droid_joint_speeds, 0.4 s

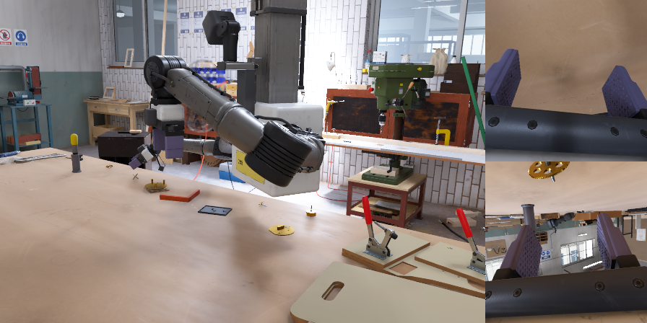R joints 137 122 -124 75 86 -41 150, 290 -857 86, 74 -34 -59, 36 93 -8, 64. L joints 102 52 -69 112 110 -115 66, 431 258 369, 0 0 -100, 0 100 0, 94. Torso joints 231. Base. Camera 693 1197 557, -42 -88 -22, -90 43 1

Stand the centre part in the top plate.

[0.13, -0.02, -0.17, -0.17, 0.13, 0.05, -0.25, 0.74, 0.00, 0.00, 0.00, 0.00, 0.00, 0.00, 0.00, 0.00, 0.000, 0.000, 0.000, 0.000]
